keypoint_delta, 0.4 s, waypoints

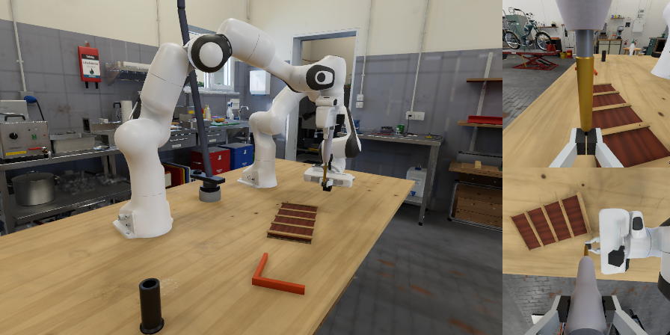R 303 136 1136, 0 100 0, 53 0 85, 35. L 307 339 1146, -44 14 -89, -90 0 44, 1. Camera 464, 1 23 97, 100 -2 0

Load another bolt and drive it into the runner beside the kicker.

R500500500501500511495500490 L500500500504500498496500502
